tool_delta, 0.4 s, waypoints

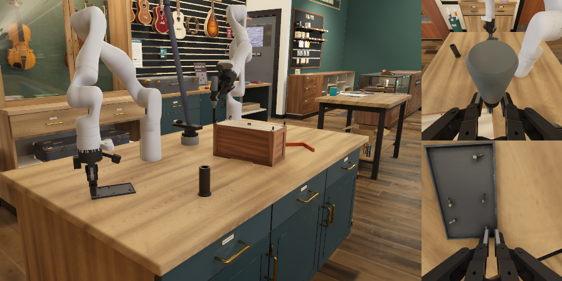R -392 431 1041, 1 100 0, 35 0 -94, 9. L 25 170 1564, -49 64 -59, -77 0 64, 30. Camera 464, 0 24 97, 100 -1 0

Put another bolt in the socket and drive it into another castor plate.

R506494502500499500501 L498500502500499500470
